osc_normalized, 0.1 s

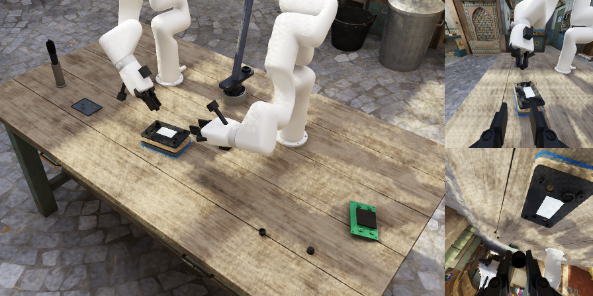R 420 -41 955, 0 72 -69, -89 -32 -33, 21. L 431 196 966, 1 -96 -27, -100 -1 0, 35. Camera 1282 988 1878, -59 -48 -65, -63 77 0

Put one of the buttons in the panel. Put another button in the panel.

[0.002, -0.013, -0.029, -0.156, -0.060, 0.087, 0.77, 0.016, 0.138, -0.035, 0.095, -0.002, -0.002, 0.22]
